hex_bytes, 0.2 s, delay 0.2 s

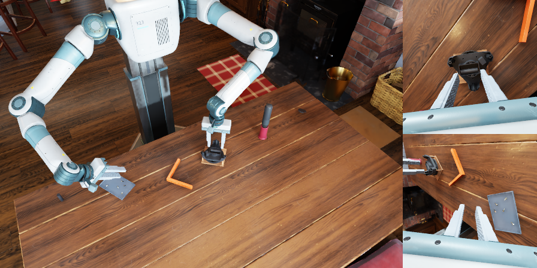R -373 1066 717, 49 72 49, -66 67 -33, 28. L 53 1116 910, 0 100 0, -98 0 19, 54. Base. Camera 1220, -1 75 66, 100 2 0

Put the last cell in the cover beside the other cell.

6D49E07E35A96EE652C7180080080080080080094C800800800
